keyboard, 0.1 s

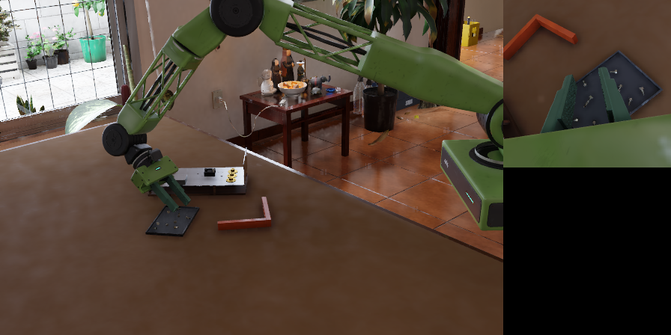R -204 684 1371, 63 60 -49, -62 0 -79, 34. Base. Camera 725, -2 39 92, 100 4 0

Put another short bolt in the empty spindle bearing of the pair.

> d1 f1 k1 q3 l2
